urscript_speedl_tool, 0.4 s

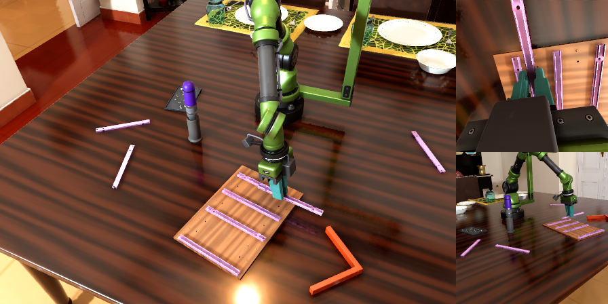R 102 763 671, 13 99 -9, -55 0 -83, 13. Camera 819, -3 68 74, 100 4 0

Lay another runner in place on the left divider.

speedl(in_tool([-0.181, 0.020, 0.009, -0.01, 0.00, 0.06]), a=5)
rq_move(231)
